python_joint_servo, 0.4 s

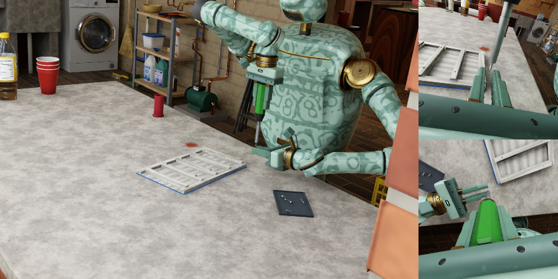R joints 134 2 -97 99 -91 96 -116, 398 61 987, -1 0 -100, -1 -100 0, 31. L joints 45 58 -63 118 -48 40 -105, 400 71 837, 0 -99 -14, -100 0 -1, 12. Torso joints 204. Base. Camera 1642 1023 1415, -69 -64 -34, -70 70 9
right.servo_j([2.331, 0.043, -1.696, 1.732, -1.584, 1.681, -2.031])
right.gripper.move(0.031)
left.servo_j([0.794, 1.018, -1.094, 2.055, -0.834, 0.696, -1.830])
left.gripper.move(0.012)
torso.move(0.204)
base.move(0.000, 0.000, 0.000)

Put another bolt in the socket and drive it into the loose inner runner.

right.servo_j([2.348, 0.042, -1.686, 1.717, -1.573, 1.701, -2.051])
right.gripper.move(0.021)
